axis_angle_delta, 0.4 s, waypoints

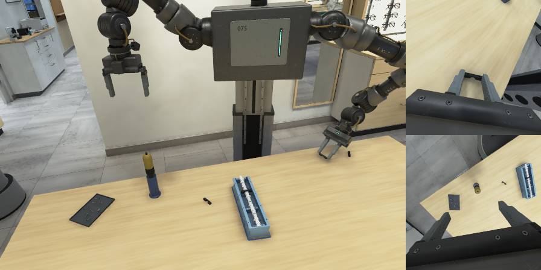R 388 -437 441, 0 0 -100, 1 100 0, 110. L 132 316 28, 38 -55 -74, -72 -68 14, 39. Base. Camera 1174 -75 744, -85 -13 -51, -12 99 -7

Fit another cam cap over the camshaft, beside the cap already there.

right position: 0.0 0.0 0.0
left position: -0.1 0.0 -0.7; rotation: 0.01 -0.83 -0.56 11.6; gripper: 2.9
